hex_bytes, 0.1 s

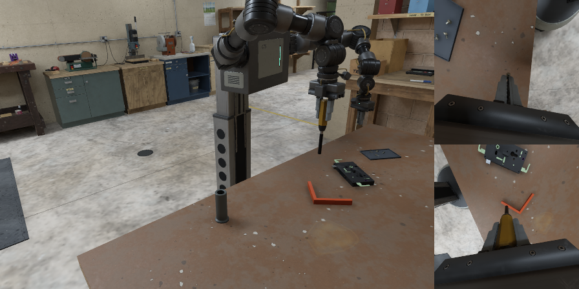R 363 326 989, -1 100 0, 61 0 -79, 28. L 736 528 1471, 0 100 0, -37 0 93, 3. Base. Camera 624, -2 39 92, 100 5 0

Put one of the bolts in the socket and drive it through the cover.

77B7D78017FD80983CFFF84077F7FD7F3808840FFF80080083B
